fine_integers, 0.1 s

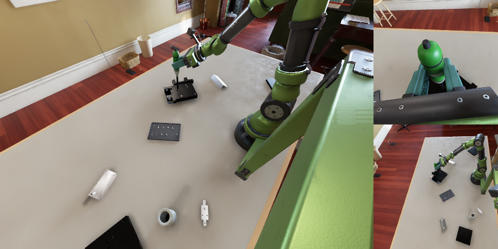R 476 -6 185, 80 28 -53, 33 -94 1, 31. Camera 28 444 537, 38 -45 -81, -76 -65 0
47590,-624,18456,-25786,-4475,-14386,3134

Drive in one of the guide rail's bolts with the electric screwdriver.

47604,-588,18357,-25774,-4436,-14342,14
